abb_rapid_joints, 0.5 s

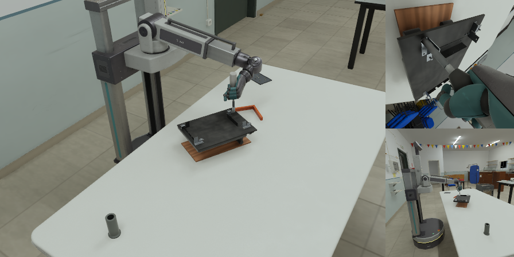R joints -5 79 131 -63 -102 4, 567 -144 199, -75 -63 -19, 65 -64 -42, 0, tips 36 65 102, 19 31 74, 6 29 74, -8 26 69, -21 27 69. Torso joints 675. Base. Camera 1379 -1503 1103, -49 66 -57, 82 56 -4
MoveAbsJ [-4.6,79.1,130.8,-62.8,-101.5,3.7], vmax, fine, tool0;
g_MoveTo 0.0;
Set_thumb [36.4,65.2,102.0];
Set_index [19.1,31.5,73.6];
Set_middle [5.8,28.7,74.0];
Set_ring [-8.3,25.7,69.3];
Set_little [-20.7,27.1,68.7];
Set_torso [674.8];
Set_base [0.0,0.0,0.0];

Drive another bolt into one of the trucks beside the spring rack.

MoveAbsJ [-4.7,79.5,130.9,-63.0,-101.9,3.1], vmax, fine, tool0;
Set_thumb [34.4,71.6,98.1];
Set_index [19.2,30.5,63.6];
Set_middle [5.5,28.9,72.1];
Set_ring [-8.2,28.7,52.3];
Set_little [-17.6,27.2,53.7];
Set_base [0.0,0.1,0.0];
